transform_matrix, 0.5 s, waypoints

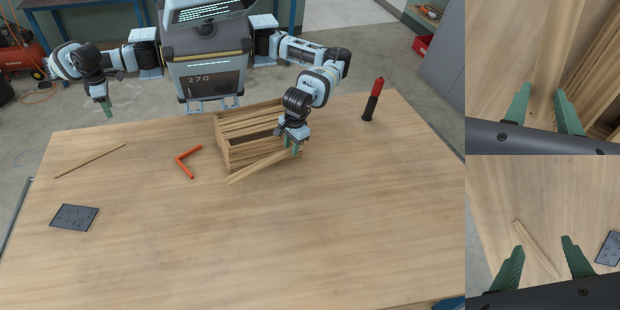R 340 -388 266, -1 -1 -100, 99 15 -1, 52. L 555 245 157, 1 0 -100, -93 -38 -1, 33. Base. Camera 1275 -36 931, -68 7 -73, 14 99 -4
right matrix: -0.155 0.988 -0.007 0.340 0.988 0.155 -0.007 -0.388 -0.006 -0.008 -1.000 0.266; gripper: 0.052
left matrix: 0.379 -0.925 0.006 0.555 -0.925 -0.379 0.002 0.245 0.000 -0.006 -1.000 0.157; gripper: 0.033
base: 0.000 0.000 0.000

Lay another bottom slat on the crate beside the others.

right matrix: -0.153 0.988 -0.001 0.340 0.988 0.153 -0.013 -0.388 -0.012 -0.003 -1.000 0.267
left matrix: 0.201 -0.980 0.004 0.472 -0.980 -0.201 -0.002 0.276 0.003 -0.003 -1.000 0.208; gripper: 0.000
